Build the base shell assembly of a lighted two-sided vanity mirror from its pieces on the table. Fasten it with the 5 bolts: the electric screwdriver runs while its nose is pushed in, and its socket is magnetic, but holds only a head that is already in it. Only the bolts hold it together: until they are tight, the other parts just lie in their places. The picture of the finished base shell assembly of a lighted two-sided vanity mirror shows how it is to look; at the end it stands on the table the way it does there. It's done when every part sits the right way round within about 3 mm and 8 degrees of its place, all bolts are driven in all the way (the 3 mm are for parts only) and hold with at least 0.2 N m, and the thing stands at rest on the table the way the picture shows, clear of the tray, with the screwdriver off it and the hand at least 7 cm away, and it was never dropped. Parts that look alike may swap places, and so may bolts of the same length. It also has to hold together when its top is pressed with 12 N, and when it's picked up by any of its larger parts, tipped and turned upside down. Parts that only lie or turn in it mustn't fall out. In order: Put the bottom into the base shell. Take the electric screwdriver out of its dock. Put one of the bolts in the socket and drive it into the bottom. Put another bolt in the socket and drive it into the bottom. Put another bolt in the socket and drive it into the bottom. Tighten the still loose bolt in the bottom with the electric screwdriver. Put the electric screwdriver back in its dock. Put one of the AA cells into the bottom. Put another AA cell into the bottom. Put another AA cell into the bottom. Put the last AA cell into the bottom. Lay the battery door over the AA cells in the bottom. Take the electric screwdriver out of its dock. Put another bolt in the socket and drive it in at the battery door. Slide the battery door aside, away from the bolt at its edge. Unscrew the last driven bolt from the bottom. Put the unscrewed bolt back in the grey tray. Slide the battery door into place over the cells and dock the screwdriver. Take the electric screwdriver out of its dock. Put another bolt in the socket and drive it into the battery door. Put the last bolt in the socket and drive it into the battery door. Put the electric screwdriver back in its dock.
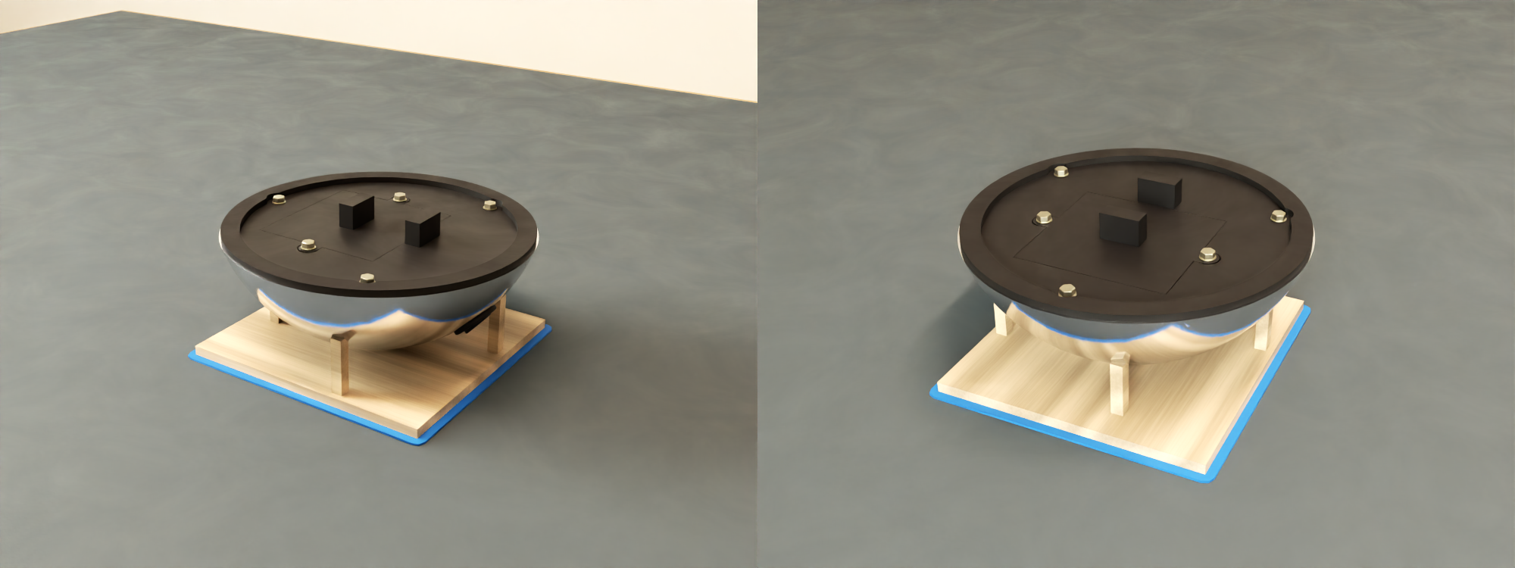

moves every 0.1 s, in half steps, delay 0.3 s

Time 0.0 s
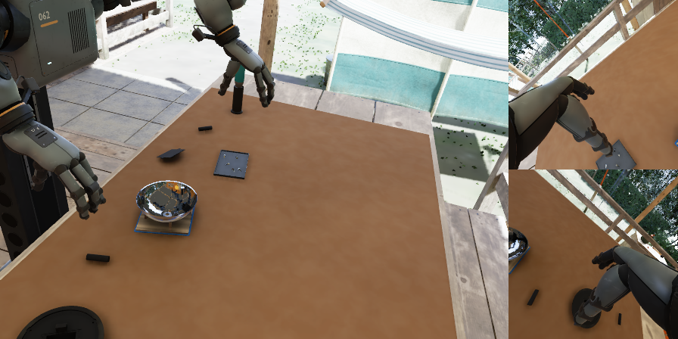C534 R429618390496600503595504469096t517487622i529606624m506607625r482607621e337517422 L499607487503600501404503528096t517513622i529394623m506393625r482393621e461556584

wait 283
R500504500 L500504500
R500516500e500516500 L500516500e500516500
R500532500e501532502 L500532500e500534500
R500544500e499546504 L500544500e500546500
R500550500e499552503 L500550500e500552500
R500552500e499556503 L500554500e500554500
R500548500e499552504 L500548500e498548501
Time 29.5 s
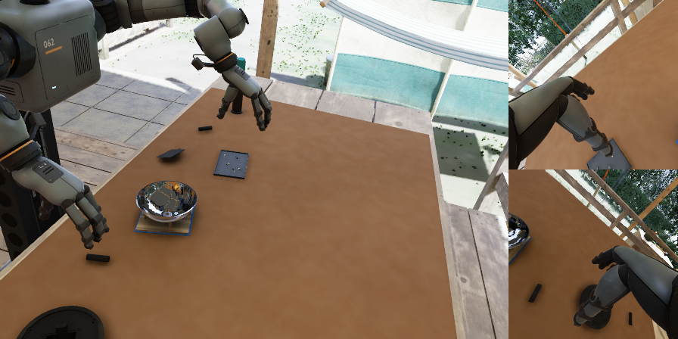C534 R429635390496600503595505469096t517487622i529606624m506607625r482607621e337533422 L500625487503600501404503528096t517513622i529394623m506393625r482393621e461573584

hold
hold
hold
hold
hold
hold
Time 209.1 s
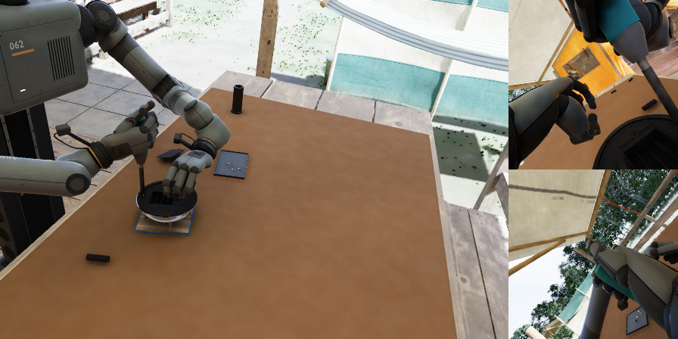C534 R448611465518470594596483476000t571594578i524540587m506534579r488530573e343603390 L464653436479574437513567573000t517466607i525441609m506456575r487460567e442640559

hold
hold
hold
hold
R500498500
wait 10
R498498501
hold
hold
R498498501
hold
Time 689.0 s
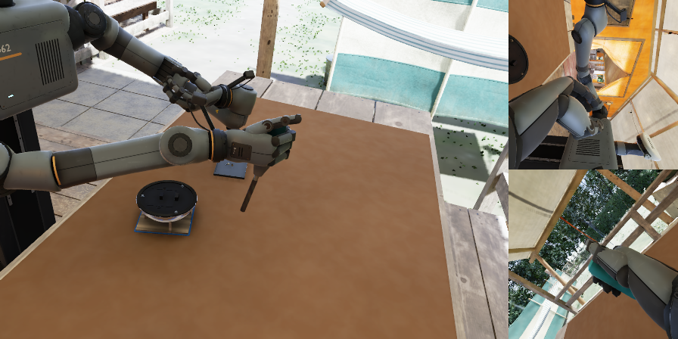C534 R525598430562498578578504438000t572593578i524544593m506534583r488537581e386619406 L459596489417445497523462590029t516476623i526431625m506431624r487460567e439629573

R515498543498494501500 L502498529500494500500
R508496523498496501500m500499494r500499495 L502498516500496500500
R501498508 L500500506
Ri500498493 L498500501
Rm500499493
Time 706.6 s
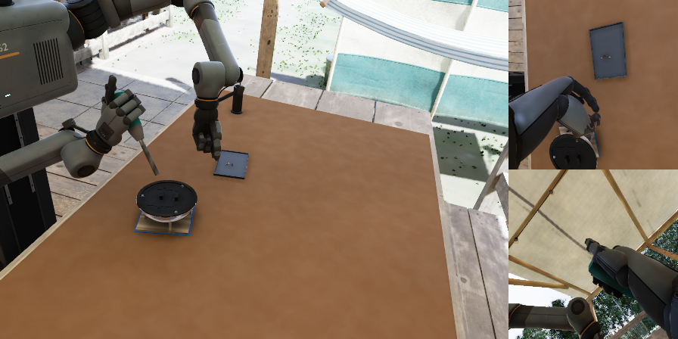C534 R439606476557464573535430438000t571593578i524542592m506532580r488533578e324657427 L489654492527572436538431438000t519461619i524445620m506455563r486456556e449563576

L500526549538490506500
L501528544536488506500
L501528540536486506500
L501528533534486507500e521524457
L502528525534486505500
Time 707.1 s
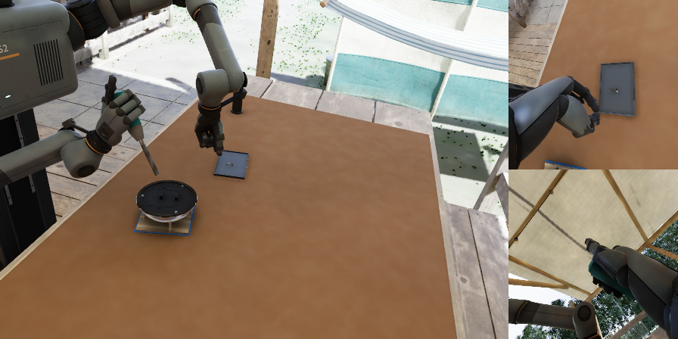C534 R439606476557464573535430438000t571593578i524542592m506532580r488533578e324658427 L489663509528591470549460423000t519461618i524445619m506455563r486457556e453561567

L504526518529488504500
L504522511527488505500
L503520508523488505500
L501518504518490504500
L503522503
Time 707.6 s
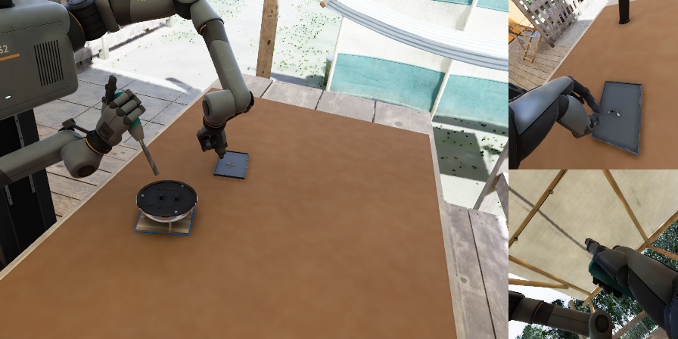C534 R439606476557464573535430438000t571593578i524542592m506532580r488533578e324659427 L490670517525597499559484421000t519461618i524445619m506455563r486457556e457566557

L503526503504498501500
R498498501 L503516503
L500506500
hold
hold
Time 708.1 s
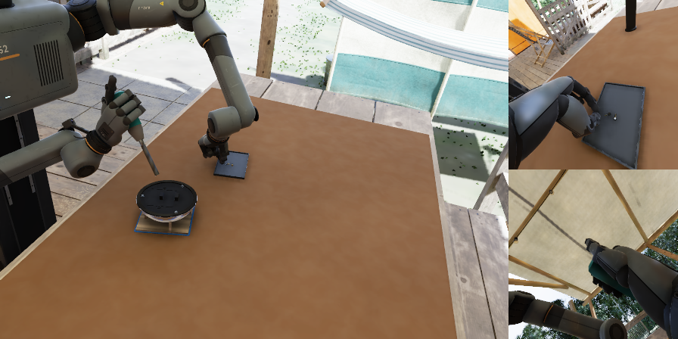C534 R439606476557464573535430438000t571593578i524542592m506532580r488533578e324658427 L491676518522597512564495424000t519461618i524445619m506455563r486457556e460573548

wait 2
Lt500505502i501494502m500501502r500500501
Lt499520506i502478506m500501506r500501505
Lt499534506i503466506m500501507r500502508
Lt498536503i503467503m500500506r500500507
Lt499525500i503469500m500500506r500501505
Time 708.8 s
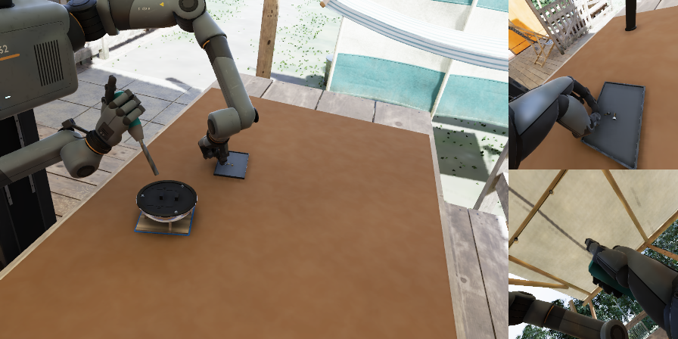C534 R439606476557464573535430438000t571593578i524542592m506532580r488533578e324658427 L491676518522597512564494424000t519462619i524444620m506455563r486457557e460573548

Li503468498m500500505r500501503
L490506508t500505499i503466495
Li501493498
Li499506501
Li499509502
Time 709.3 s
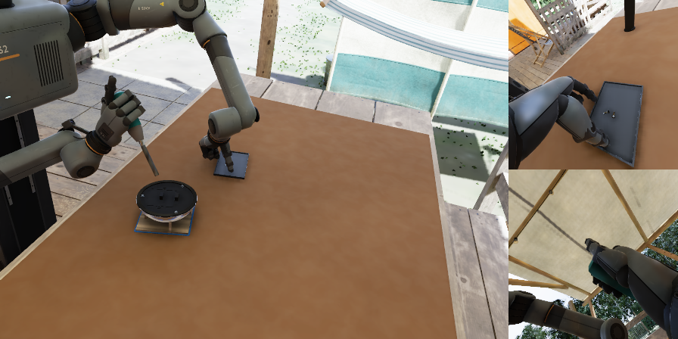C534 R439606476557464573535430438000t571593578i524542592m506532580r488533578e324658427 L491676518522597512564495423056t517503624i528405626m506456574r487459566e460573548

hold
hold
hold
hold
Lt500494500i499507500
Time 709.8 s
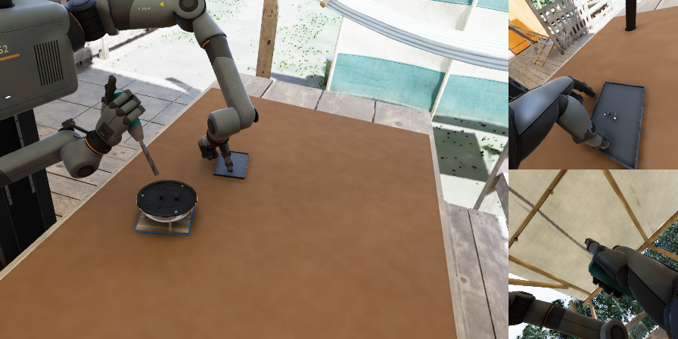C534 R439606476557464573535430438000t571593578i524542592m506532580r488533578e324658427 L491676518522597512564494424058t517504623i528402625m506456575r487460567e460573548

Lt500490497i499513493
Lt500488492i499514490
Lt500487486i499513486
Lt500489487i499510490
Lt500490491i499510494
Lt500490496i499509498
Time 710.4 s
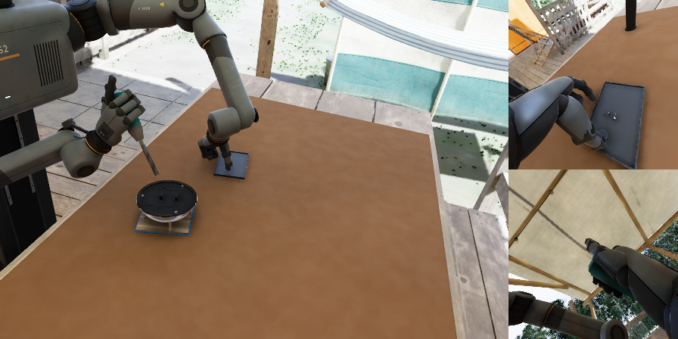C534 R439606476557464573535430438000t571593578i524542592m506532580r488533578e324658427 L491676518522597512564494424039t517492619i527418617m506456575r487460567e460573548

Lt500490499i499511500
Lt500490500i499512500
Li499505500
Lt500494500i499504500
Lt500495500i500502500
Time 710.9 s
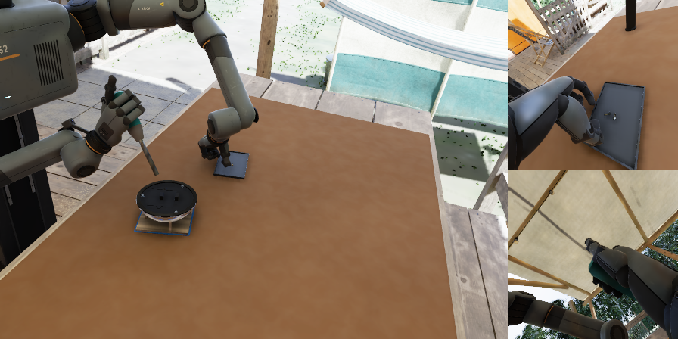C534 R439606476557464573535430438000t571593578i524542592m506532580r488533578e324658427 L491676518522597512564494424014t517476608i526434609m506456575r487460567e460573548

Lt501504499i500504499
Lt501497497i499510495m500500498r500500498
Lt502489493i499515491m500500497r500500497
Lt502482492i499516490m500500497r500500497
Lt501487494i499508495m500500497r500500497
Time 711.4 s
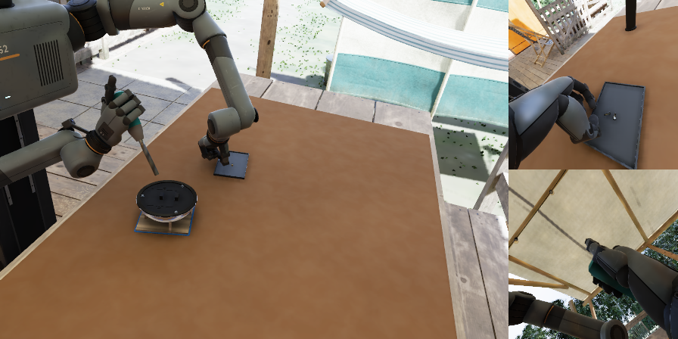C534 R439606476557464573535430438000t571593578i524542592m506532580r488533578e324658427 L491676518522597512564494424005t518470607i525442608m506456575r487460566e460573548

Lt499503503i501490505m500500503r500500503
hold
Lt500505504
hold
hold
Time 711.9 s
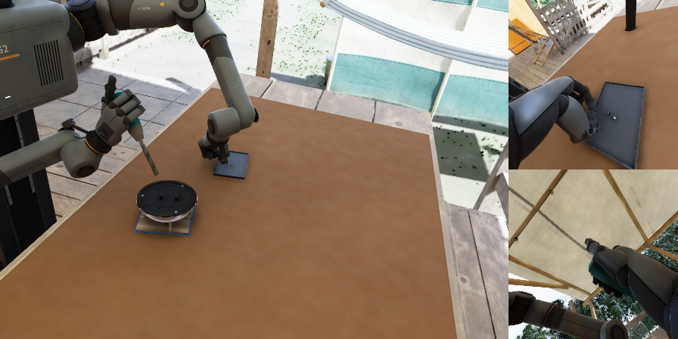C534 R439606476557464573535430438000t571593578i524542592m506532580r488533578e324658427 L491676518522597512564494424000t518462604i525447606m506456573r487460565e460573548

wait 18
L501500502
L508504504
L517508507
L522512507500502500500
L520514510
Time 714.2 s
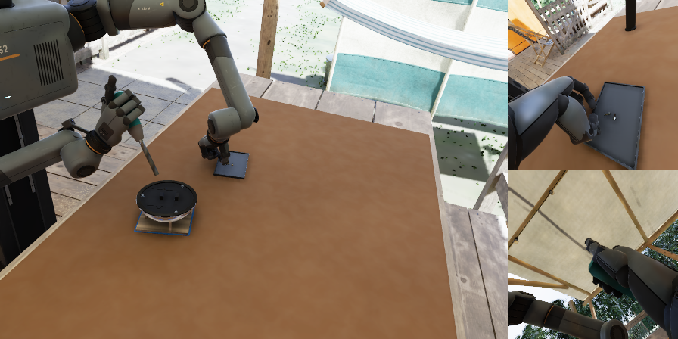C534 R439606476557464573535430438000t571593578i524542592m506532580r488533578e324658427 L492676519522597512564494424001t518466608i525441609m506456575r487460567e460573548

L513514506
L505512502
L500508500
L498506501
hold
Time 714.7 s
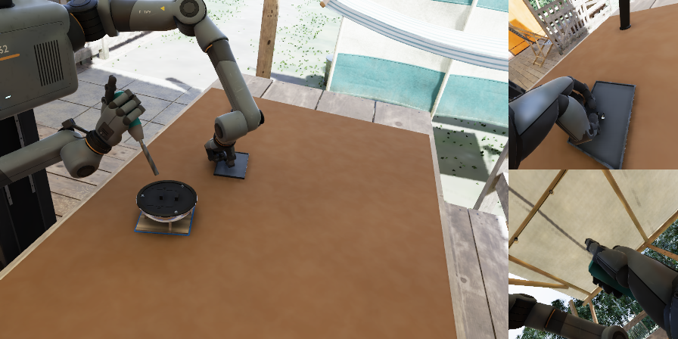C534 R439606476557464573535430438000t571593578i524542592m506532580r488533578e324658427 L496680520522597511564495423001t518466608i525441609m506456575r487460567e460576547

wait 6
L500500500
L499502498
hold
L497502499t499500500
hold
